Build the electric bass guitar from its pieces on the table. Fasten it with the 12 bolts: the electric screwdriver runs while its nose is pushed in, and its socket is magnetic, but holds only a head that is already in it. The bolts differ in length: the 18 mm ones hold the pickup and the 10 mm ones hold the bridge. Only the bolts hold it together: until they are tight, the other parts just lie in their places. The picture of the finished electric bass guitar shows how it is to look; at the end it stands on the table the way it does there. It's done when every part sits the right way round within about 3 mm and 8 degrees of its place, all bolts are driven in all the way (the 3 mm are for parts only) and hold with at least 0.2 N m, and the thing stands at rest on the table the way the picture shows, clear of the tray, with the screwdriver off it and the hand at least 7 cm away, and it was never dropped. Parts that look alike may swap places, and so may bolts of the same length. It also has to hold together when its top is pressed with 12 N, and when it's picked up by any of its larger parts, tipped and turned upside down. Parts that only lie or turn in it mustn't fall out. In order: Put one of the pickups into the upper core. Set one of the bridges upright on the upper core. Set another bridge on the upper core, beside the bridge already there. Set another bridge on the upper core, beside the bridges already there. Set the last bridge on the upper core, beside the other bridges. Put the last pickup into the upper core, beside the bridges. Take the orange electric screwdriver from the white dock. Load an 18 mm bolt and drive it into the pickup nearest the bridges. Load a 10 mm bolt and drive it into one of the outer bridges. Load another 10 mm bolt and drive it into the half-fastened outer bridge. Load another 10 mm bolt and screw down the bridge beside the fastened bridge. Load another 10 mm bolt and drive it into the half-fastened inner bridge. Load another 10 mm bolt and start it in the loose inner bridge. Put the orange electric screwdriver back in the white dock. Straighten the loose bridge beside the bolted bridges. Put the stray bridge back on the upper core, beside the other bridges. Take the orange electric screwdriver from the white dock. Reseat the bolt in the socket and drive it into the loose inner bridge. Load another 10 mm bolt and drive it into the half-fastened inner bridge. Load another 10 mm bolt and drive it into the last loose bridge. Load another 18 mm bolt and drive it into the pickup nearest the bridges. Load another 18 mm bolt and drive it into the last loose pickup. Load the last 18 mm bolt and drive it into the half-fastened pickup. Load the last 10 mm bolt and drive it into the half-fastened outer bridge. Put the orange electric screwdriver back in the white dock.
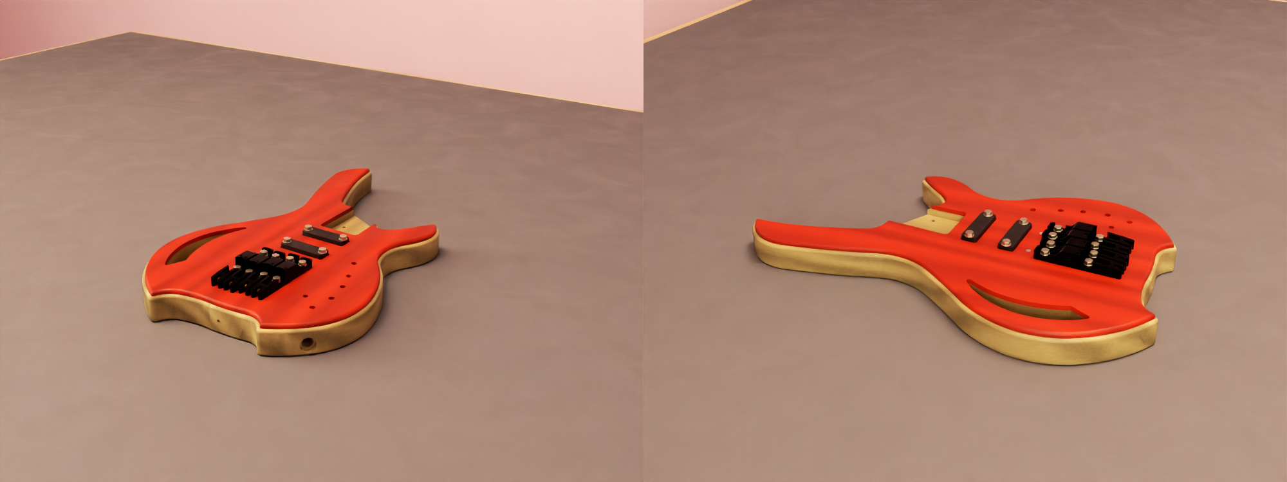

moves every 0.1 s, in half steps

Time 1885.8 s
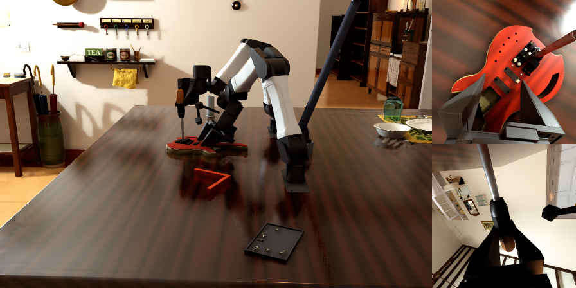C517 R467589653458498409591497458027 L489626643454588488476501597072

hold
hold
hold
hold
hold
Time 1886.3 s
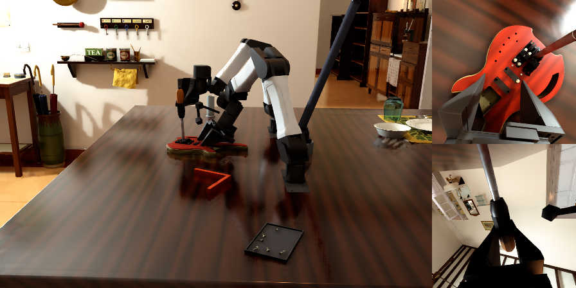C517 R467589653458498409591497458027 L489626643454588488476501597072

hold
hold
hold
hold
hold
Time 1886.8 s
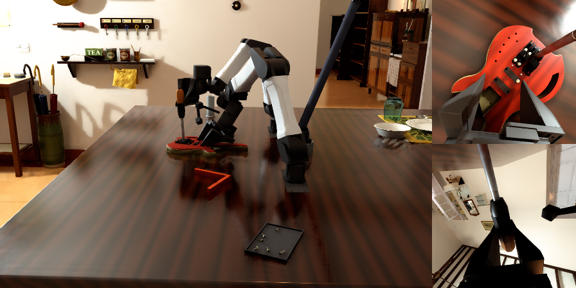C517 R467589653458498409591497458027 L489626643454588488476501597072

hold
hold
hold
hold
hold
